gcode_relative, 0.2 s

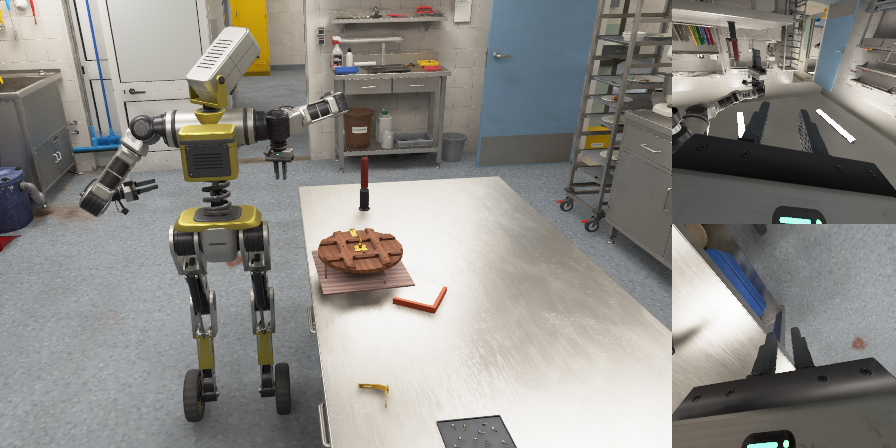R 382 -220 132, 1 -2 -100, 33 94 -1, 21. L 321 294 149, 38 -92 7, 91 39 16, 40. Base. Camera -1826 -255 926, 90 -8 -42, -9 -100 -1

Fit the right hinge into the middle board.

M100 (base) -22.5 0.0 0.1
